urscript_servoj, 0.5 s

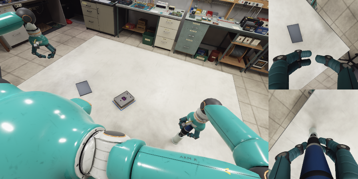R joints 47 115 -55 111 107 -62 -33, 337 -507 929, 3 2 -100, 71 71 3, 27, tips 0 -23 145, 12 21 146, -12 21 146. L joints 47 96 -17 110 102 -103 -18, 378 419 1052, -1 1 -100, -64 77 1, 9, tips 0 14 129, 12 -12 130, -12 -12 130. Torso joints 467. Base. Camera -33 -307 1530, 64 20 -74, 38 -92 8
servoj([0.8150, 2.0110, -0.9598, 1.9419, 1.8750, -1.0903, -0.5764]) # right
rq_move(201) # right
set_thumb([0.000, -0.023, 0.145]) # right
set_index([0.012, 0.021, 0.146]) # right
set_middle([-0.012, 0.021, 0.146]) # right
servoj([0.8229, 1.6720, -0.2881, 1.9180, 1.7886, -1.7952, -0.3066]) # left
rq_move(237) # left
set_thumb([0.000, 0.014, 0.129]) # left
set_index([0.012, -0.012, 0.130]) # left
set_middle([-0.012, -0.012, 0.130]) # left
set_torso([0.467])
set_base([0.000, 0.000, 0.0000])

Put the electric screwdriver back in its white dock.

servoj([0.8084, 1.9955, -0.9587, 1.9442, 1.8534, -1.0917, -0.5578]) # right
rq_move(231) # right
set_thumb([0.000, 0.008, 0.130]) # right
set_index([0.012, -0.002, 0.136]) # right
set_middle([-0.012, -0.004, 0.135]) # right
servoj([0.8204, 1.6734, -0.2874, 1.9183, 1.7891, -1.7933, -0.3076]) # left
set_middle([-0.012, -0.013, 0.130]) # left
